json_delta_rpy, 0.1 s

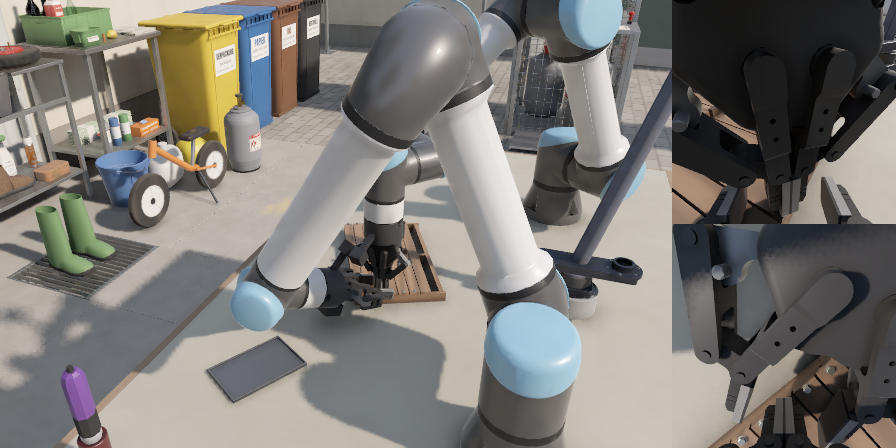R 356 130 815, 0 0 -100, 96 -27 0, 0. L 365 141 806, -54 -77 -34, -82 57 0, 54. Camera 72 1046 1454, 34 -82 -47, -93 -38 -2

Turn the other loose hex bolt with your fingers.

{"right": {"position": {"x": 0.0, "y": 0.0, "z": 1.2}, "rotation": {"roll": 0.0, "pitch": 0.0, "yaw": -2.6}}}
